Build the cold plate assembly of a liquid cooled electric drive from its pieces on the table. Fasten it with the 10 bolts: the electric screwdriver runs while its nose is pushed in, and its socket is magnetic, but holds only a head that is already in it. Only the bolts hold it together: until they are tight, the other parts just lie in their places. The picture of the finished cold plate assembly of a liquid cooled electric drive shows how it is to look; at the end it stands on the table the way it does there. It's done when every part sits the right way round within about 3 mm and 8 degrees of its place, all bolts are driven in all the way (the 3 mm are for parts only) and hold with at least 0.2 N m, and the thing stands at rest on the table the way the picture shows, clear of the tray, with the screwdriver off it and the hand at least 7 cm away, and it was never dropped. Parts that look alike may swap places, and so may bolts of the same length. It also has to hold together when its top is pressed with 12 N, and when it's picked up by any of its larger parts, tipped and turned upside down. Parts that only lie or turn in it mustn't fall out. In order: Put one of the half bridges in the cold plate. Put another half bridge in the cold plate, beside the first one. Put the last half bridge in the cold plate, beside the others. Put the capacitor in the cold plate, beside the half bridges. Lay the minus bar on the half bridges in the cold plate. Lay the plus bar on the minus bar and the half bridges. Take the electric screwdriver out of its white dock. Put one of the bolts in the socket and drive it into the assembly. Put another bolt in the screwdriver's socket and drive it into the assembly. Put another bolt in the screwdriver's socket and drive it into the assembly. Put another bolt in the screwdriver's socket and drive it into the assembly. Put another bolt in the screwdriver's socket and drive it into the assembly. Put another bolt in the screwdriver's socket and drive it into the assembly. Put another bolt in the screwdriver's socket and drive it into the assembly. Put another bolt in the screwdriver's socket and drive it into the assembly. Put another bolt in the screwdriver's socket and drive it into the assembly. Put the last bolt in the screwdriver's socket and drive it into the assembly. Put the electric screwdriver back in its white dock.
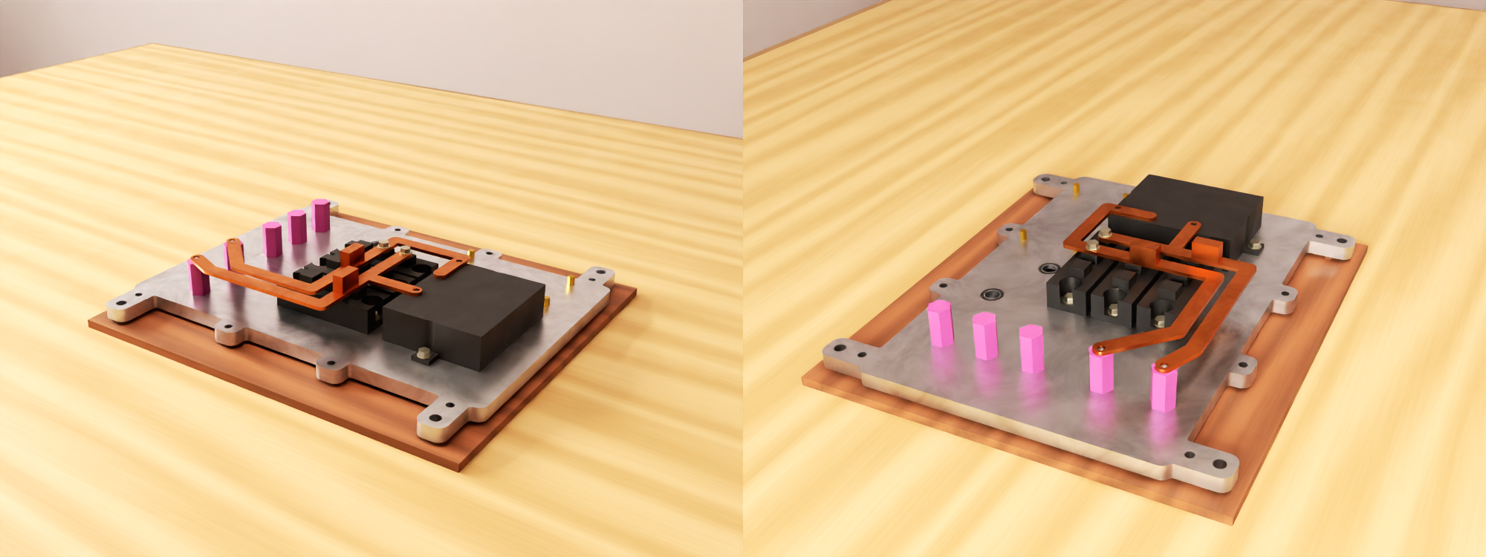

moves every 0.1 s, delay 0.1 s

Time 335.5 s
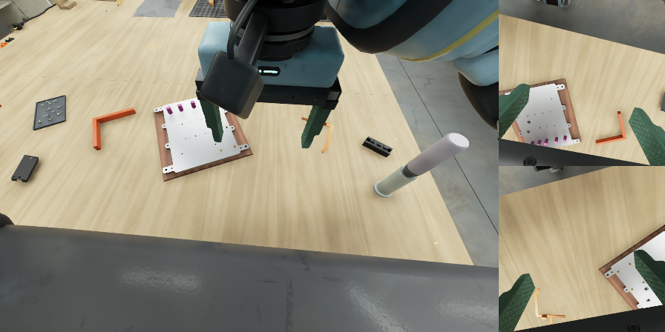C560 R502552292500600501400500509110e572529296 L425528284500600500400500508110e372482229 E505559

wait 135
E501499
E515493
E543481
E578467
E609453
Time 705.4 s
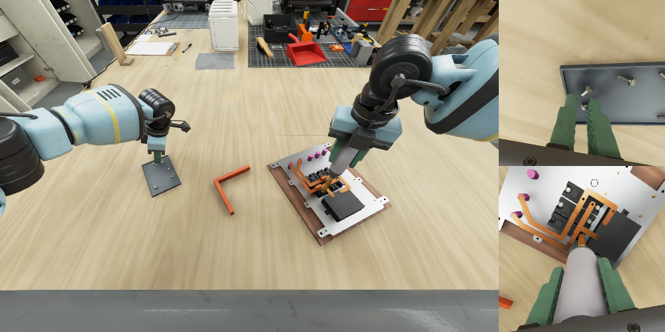C552 R553587321500600500593500463036e617539280 L417627356467594492524500403013e402552295 E500552

R500503499 L498506498500501500500
R500502499 L499505500
L500505500
R500500500 L500505500
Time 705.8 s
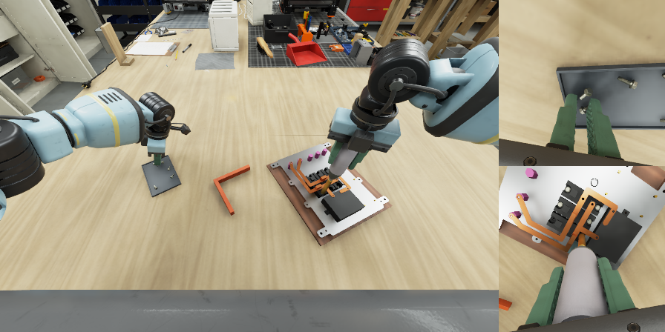C552 R553588321500600501593500463036e618540280 L416629356467594492523500403013e402553295 E500552

L500504500
hold
hold
L500501500500501500487
hold
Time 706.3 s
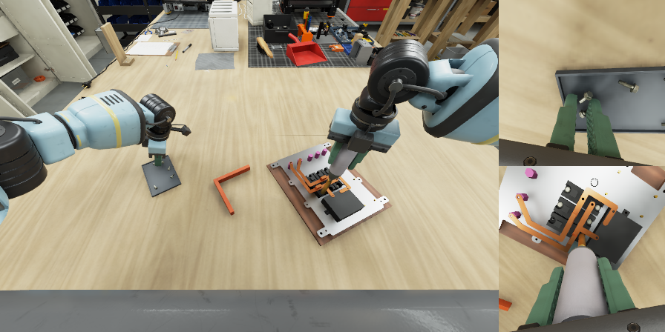C552 R553589321500600501593500463036e617540280 L416630356467594492523500403007e402553295 E500552

L500501500500500500500
hold
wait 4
L500499500
L500494500
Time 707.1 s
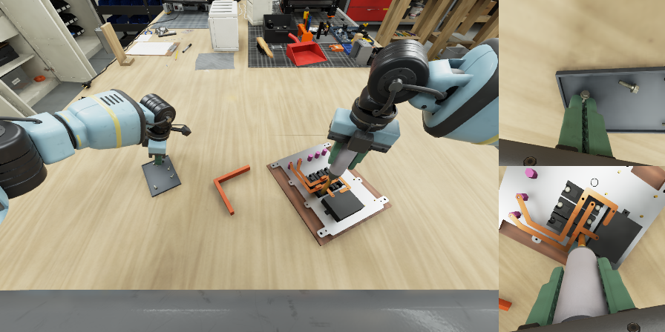C552 R553589321500600501593500463036e617540280 L416630356467594492523500403003e402553295 E500552

L500489500
L500487500
L500490500
L500495500
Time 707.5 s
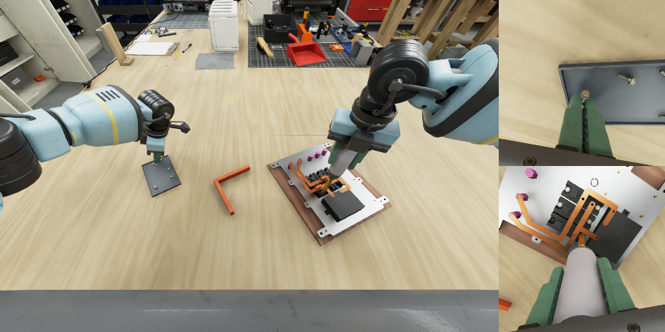C552 R553588321500600500593500463036e617540280 L416626356467594493523500403003e401551295 E500552

hold
hold
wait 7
L500499500
R500500500 L501493500
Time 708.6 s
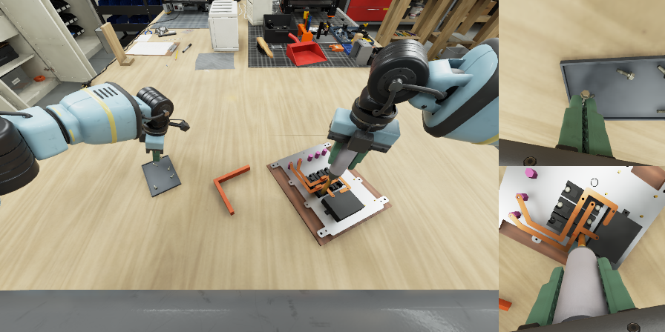C552 R553589321500600500593500463036e617540280 L417625356467594492523500403003e401551295 E500552

R500502500 L504486499499501498500
R500503500 L517483495495504492500
R500503500 L532485490491507485500
R500503500 L543488488489510479500
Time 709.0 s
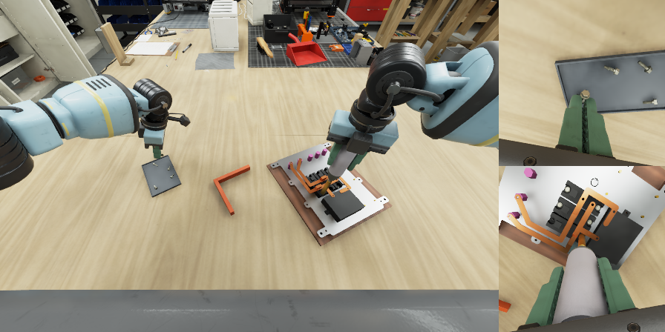C552 R553590321500600500593500463036e617540280 L424619354477597488517491402003e401548295 E500552

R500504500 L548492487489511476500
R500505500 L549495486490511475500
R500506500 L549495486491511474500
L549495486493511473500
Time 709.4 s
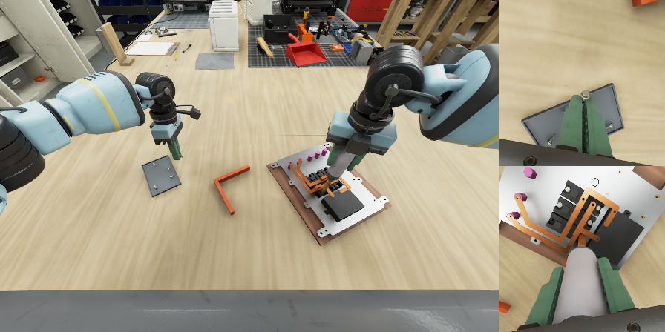C552 R553591321500600500593500463036e617541280 L445616348510596474493475404003e403552296 E500552

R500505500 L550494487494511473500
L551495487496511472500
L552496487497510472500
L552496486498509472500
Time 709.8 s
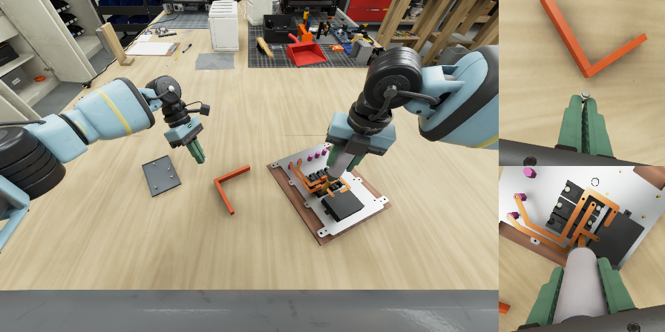C552 R553591321500600500593500463036e617541280 L469613342546581462464478409004e406560296 E500552

L552495486499508471500
L550495486501506472500
R501504500 L547495486502505474500e509521496
L539494488501504480500
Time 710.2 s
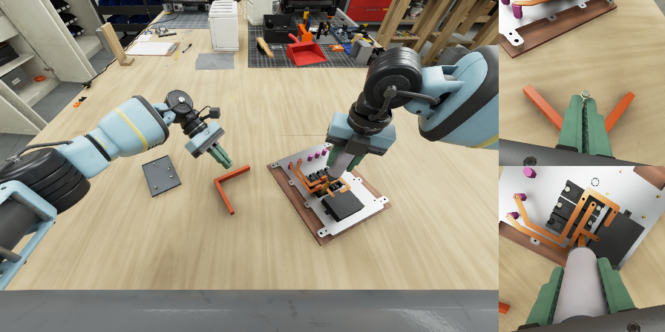C552 R553591321500600500593500463036e617541280 L488611336568561458451494413003e411570294 E500552

R501505500 L530494491501502487500
R500505500 L519495494501501493500
L510495496
L505494498
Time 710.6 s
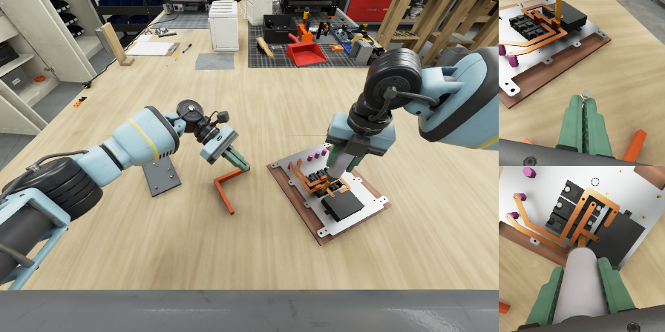C552 R553591321500600500593500463036e617541280 L497609333574552457449502414003e413573294 E500552

L502494500
hold
R500504500
hold
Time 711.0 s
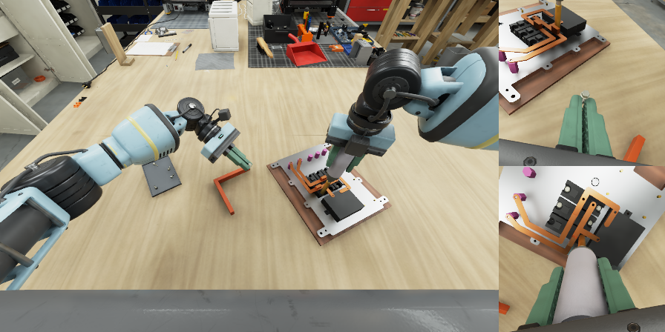C552 R553592321500600500593500463036e617541280 L498607333574552457449502414003e413572294 E500552

R500504500
R500505500 L500500500
hold
hold
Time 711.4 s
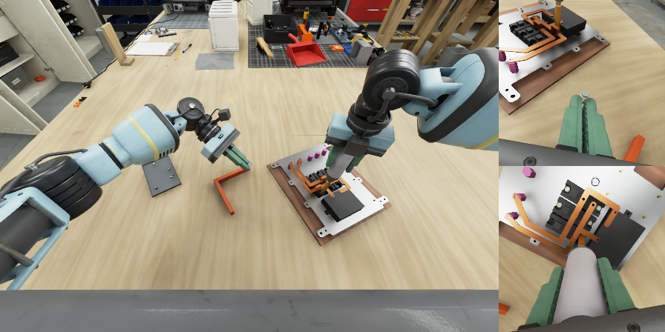C552 R553592321501600500593500463036e617541280 L498607333574552457449501414003e413572294 E500552

hold
hold
R500504500
hold
